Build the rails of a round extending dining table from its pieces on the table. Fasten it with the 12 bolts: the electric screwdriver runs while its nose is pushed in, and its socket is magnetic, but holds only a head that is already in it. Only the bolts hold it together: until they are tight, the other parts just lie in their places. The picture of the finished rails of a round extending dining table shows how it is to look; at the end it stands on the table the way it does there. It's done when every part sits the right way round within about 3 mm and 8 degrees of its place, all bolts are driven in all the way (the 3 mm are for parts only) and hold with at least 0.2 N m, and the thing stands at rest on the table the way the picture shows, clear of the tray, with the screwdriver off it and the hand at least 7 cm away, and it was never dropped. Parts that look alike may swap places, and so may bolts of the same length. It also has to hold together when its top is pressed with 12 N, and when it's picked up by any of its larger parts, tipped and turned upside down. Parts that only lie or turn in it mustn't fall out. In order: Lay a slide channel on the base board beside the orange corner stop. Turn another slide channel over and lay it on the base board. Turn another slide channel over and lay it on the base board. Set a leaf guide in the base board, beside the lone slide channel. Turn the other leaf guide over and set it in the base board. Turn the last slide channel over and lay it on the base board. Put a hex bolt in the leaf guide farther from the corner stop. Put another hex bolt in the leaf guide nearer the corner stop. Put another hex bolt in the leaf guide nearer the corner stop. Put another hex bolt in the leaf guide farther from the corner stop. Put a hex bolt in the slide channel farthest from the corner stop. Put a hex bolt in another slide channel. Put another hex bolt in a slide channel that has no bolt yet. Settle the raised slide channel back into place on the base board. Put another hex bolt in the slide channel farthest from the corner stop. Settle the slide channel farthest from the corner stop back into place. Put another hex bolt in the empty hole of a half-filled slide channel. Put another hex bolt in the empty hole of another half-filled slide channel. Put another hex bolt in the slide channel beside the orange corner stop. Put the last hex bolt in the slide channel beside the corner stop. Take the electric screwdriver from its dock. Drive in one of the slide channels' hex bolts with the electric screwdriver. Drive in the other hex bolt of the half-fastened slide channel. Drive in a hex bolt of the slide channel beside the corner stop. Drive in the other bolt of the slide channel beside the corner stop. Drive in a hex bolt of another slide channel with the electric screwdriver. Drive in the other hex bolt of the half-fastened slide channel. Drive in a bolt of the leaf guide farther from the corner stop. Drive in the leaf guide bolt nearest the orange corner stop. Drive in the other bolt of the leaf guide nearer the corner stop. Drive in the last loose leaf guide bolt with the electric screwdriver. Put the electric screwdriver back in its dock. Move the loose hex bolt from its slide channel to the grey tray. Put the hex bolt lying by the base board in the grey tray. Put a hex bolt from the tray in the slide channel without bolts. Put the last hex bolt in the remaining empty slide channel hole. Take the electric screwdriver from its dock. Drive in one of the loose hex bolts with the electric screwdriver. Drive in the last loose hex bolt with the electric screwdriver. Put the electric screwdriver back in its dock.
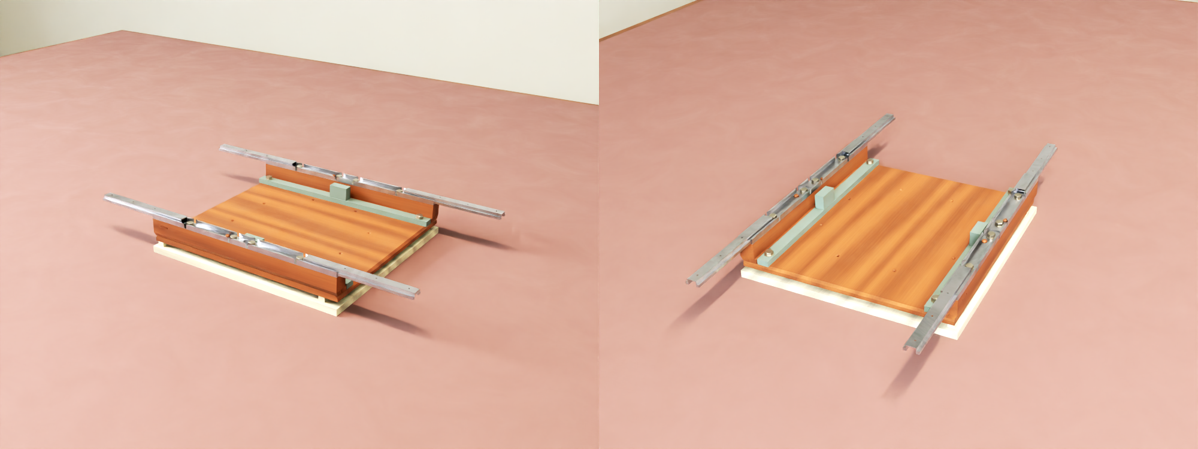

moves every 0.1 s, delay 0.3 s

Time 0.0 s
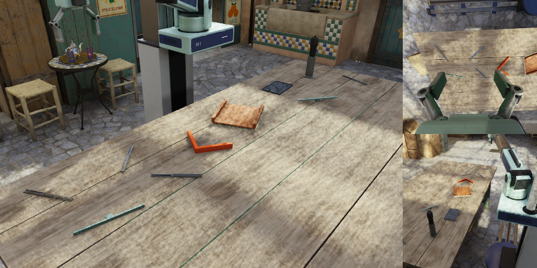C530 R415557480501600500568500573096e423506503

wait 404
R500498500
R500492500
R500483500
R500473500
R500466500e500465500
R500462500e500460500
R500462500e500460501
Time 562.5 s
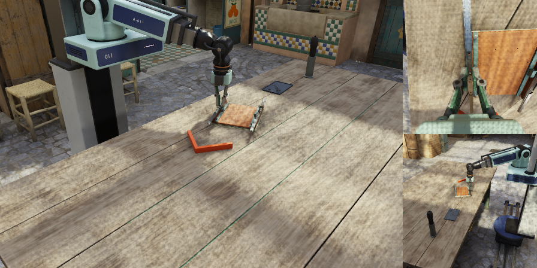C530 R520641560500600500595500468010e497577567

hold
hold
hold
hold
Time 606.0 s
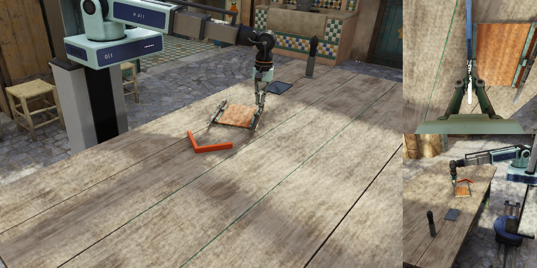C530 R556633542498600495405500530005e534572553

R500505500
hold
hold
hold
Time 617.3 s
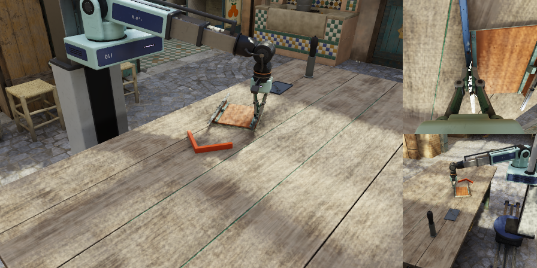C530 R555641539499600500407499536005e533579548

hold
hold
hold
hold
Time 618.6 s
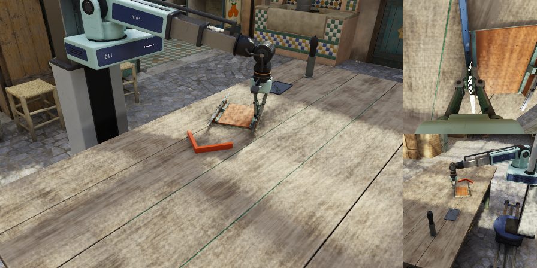C530 R555641539499600500407499536005e533579548

hold
hold
hold
hold
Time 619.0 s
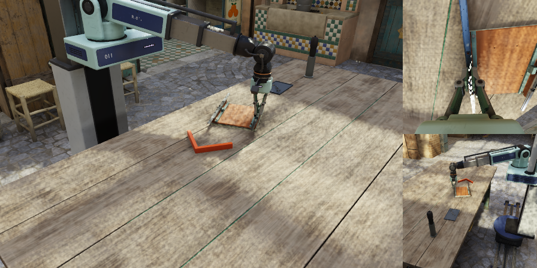C530 R555641539499600500407499536005e533579548

hold
hold
hold
hold
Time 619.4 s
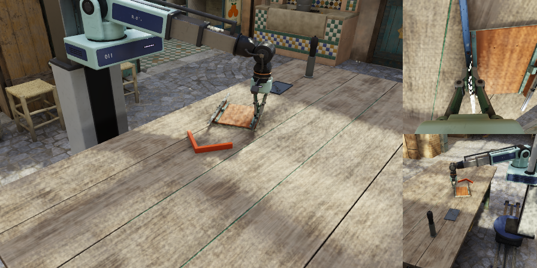C530 R555641539499600500407499536005e533579548

R500502501501500499514
R500502501501500499504
hold
R500500500500500500500
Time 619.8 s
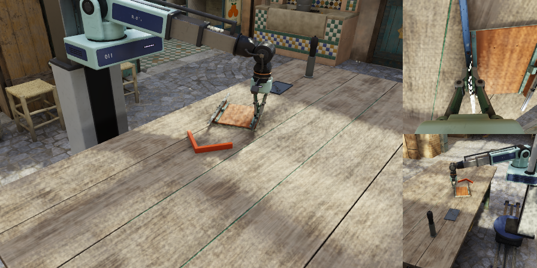C530 R555641539499600500407499536005e533579548

hold
hold
hold
hold
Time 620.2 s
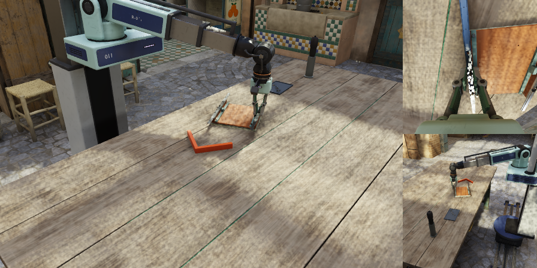C530 R555641539500600501407500536012e533579548

hold
hold
hold
hold
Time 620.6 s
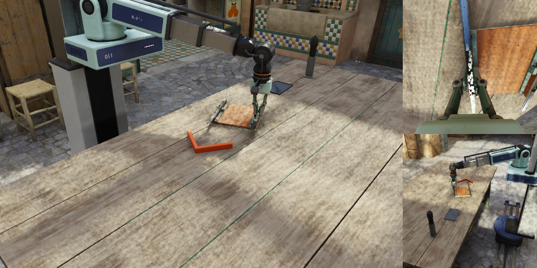C530 R555641539500600501407500536012e533579548

hold
hold
R500500500
R500498500
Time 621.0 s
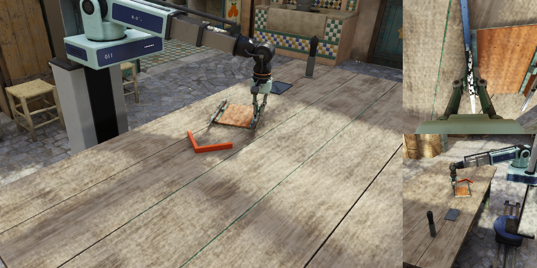C530 R555641539500600501407500536011e533579548

R500495500
R500494500
R500494500500500500506
R500496500
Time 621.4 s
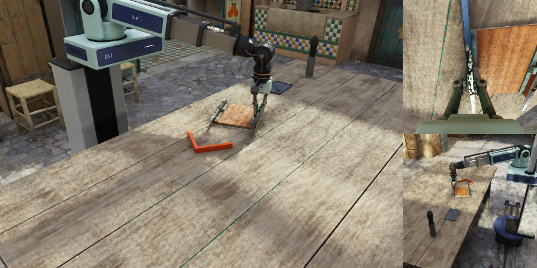C530 R555641539500600501407500536011e533579548

hold
hold
hold
hold
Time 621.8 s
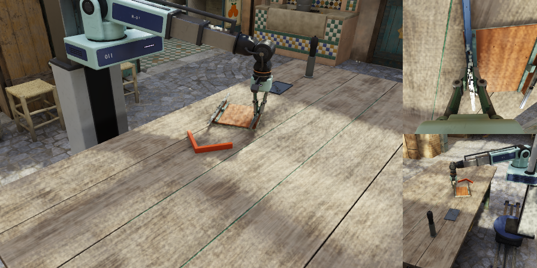C530 R555639539500600501407500536011e533577548

hold
hold
hold
hold
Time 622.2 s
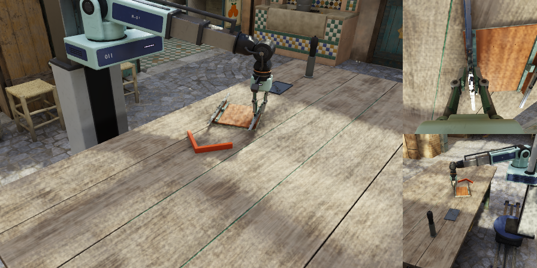C530 R555639539500600501407500536017e533577548

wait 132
R500497499500500499500
R499491498499500497500
R497488496498500493513
R495490494496500489500
R494495492495500487500
R495498492495500486500
R496500493496500488500
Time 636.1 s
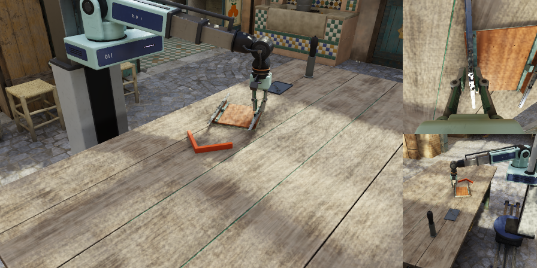C530 R555636538504600499407504536027e531576548

R497500495497500491500
R497500497498500494500
hold
hold
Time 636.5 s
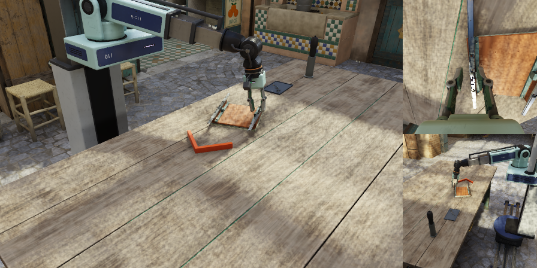C530 R553635536519598494409520536030e521575549

hold
hold
hold
hold
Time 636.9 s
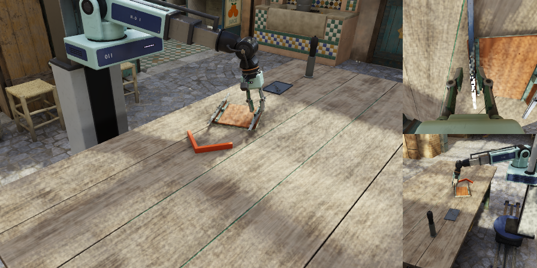C530 R553635535523597493410524536030e518575549

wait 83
R500502500500500500491
R498505500500500498500
R497507500
R497507500500500497500
R498505500
R499503500499500498500
hold
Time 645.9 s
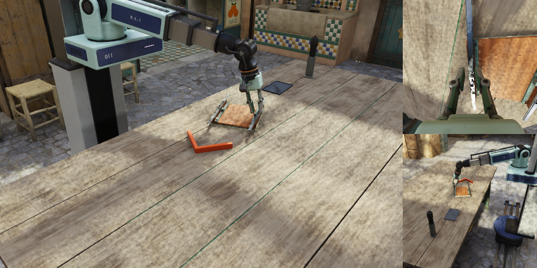C530 R552637535524597493410525536021e517577550

hold
R500500501500500500500
hold
hold
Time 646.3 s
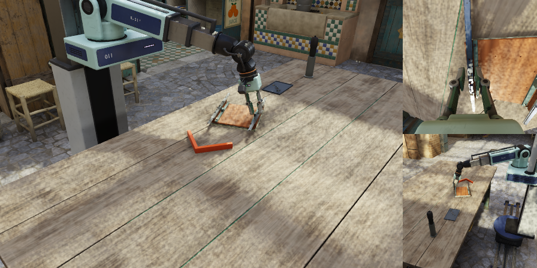C530 R552638536526596492410527535021e515578550

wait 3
R500503499
R501505499
R502507499
R502507499
R502507500
R502506500
